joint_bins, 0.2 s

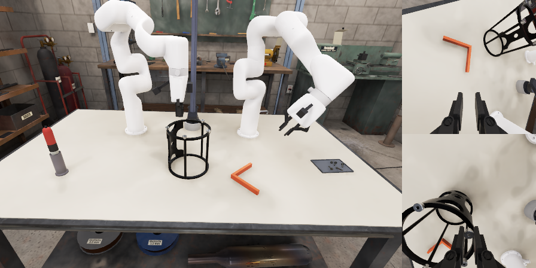R joints 45 -16 2 132 1 64 -43, 322 -45 238, 0 0 -100, -100 0 0, 15. L joints -25 -9 -5 135 31 77 -79, 399 393 202, 0 -59 -81, -59 -65 48, 20. Camera 1145 40 559, -89 1 -46, 0 100 3

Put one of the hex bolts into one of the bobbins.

128 129 128 131 128 125 128 0 122 131 127 128 106 112 152 59
